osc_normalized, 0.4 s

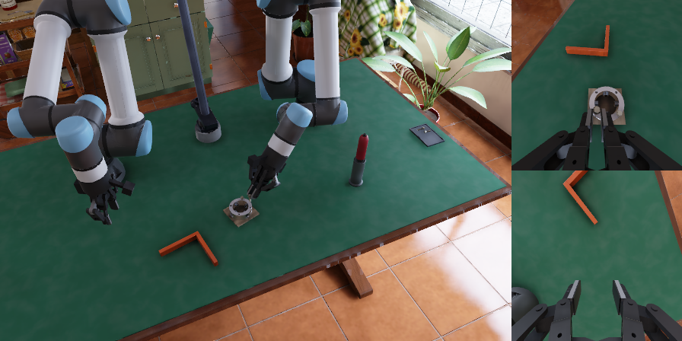R 430 -400 962, 1 0 -100, 87 -50 0, 46. L 435 22 857, 16 -62 -77, -97 -26 0, 11. Camera 1264 -282 1825, -66 25 -71, 38 92 -4

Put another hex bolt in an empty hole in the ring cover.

[0.000, -0.001, 0.000, 0.000, 0.000, 0.000, -0.08, 0.002, -0.009, -0.051, -0.005, -0.004, -0.002, 0.84]
